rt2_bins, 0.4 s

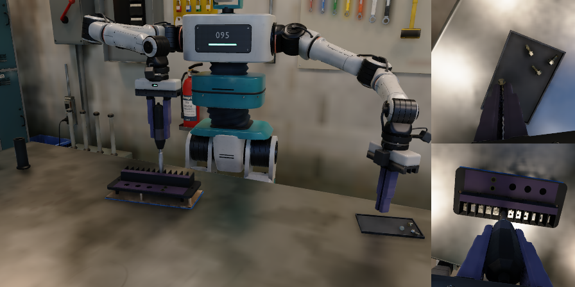R 448 -118 189, 1 0 -100, 1 -100 0, 33. L 480 525 44, 2 -5 -100, 83 55 -1, 4. Base. Camera 1460 332 495, -92 -25 -29, -26 97 0

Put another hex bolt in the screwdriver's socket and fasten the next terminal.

0 128 128 127 128 128 128 255 117 61 135 111 104 30 255 128 128 128
